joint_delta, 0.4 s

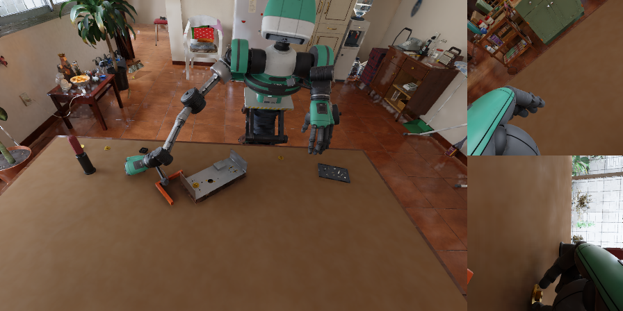R joints 51 44 -37 44 -2 -83 44, 473 -662 773, -59 -39 -71, 51 -86 6, 9, tips 13 30 125, 15 64 126, 7 44 74, -10 41 66, -22 39 59. L joints 67 2 -30 96 13 -114 33, 566 35 1066, 0 0 -100, -100 0 0, 96, tips 15 12 123, 21 -106 124, 4 -106 125, -13 -107 122, -28 -104 102. Torso joints 230. Base. Camera 1153 -268 1515, -74 6 -68, 1 100 7

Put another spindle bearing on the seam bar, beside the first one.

R502496499488498508502491t501506500i501493500m500500500r500500500l500500500 L501499499498500500500500
